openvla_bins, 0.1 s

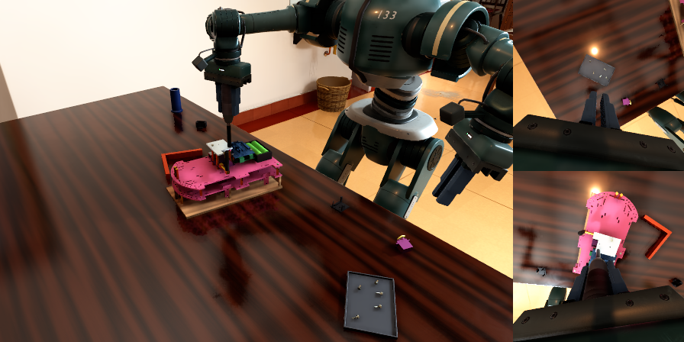R -72 -160 1030, 0 86 51, -85 -27 45, 31. L 311 39 666, -34 80 49, 3 -52 86, 9. Base. Camera 634, 0 -86 -51

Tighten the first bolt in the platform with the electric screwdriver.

128 128 128 128 128 128 1 128 128 128 128 128 128 22 128 128 128
